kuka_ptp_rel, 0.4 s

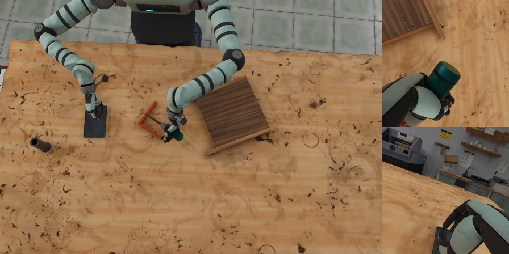R joints 61 72 -31 117 64 -71 101, 641 -216 77, 29 41 -86, 95 -24 20, 0, tips 14 30 90, 15 49 91, 5 36 61. L joints 106 46 -59 76 -134 88 -20, 754 65 157, 73 -58 -35, 10 -42 90, 0, tips 15 -43 99, 19 -45 105, 4 -34 100. Torso joints 82. Base. Camera 1035 175 1466, -25 -1 -97, -5 100 1

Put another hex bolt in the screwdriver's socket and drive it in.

R: PTP_REL {A1 2.72, A2 4.32, A3 -3.09, A4 -13.61, A5 20.03, A6 4.53, A7 -32.38}
R: GRIP(2.4)
R: SET_thumb({thumb_x 0.0, thumb_y -0.9, thumb_z 0.0})
R: SET_middle({middle_x 0.0, middle_y 0.0, middle_z 1.3})
L: PTP_REL {A1 -2.86, A2 4.06, A3 3.14, A4 -0.78, A5 5.57, A6 -5.01, A7 -20.66}
